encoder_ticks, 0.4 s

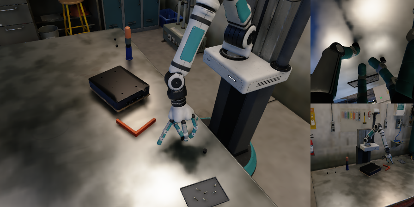R joints -19 32 119 41 34 -122, 461 238 38, -9 36 -93, -24 90 37, 28, tips 0 -22 147, 112 -36 129, 13 17 147, -13 18 147, -112 -36 130. Torso joints 623. Base. Camera 869 767 773, -34 -68 -65, -91 42 2
1832,2412,3405,2520,2437,665,28,0,-22,147,112,-36,129,13,17,147,-13,18,147,-112,-36,130,623,0,0,2048

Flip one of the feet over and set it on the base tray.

1831,2420,3403,2524,2433,658,28,0,-22,147,112,-37,130,12,17,147,-13,18,147,-112,-36,130,623,0,0,2048
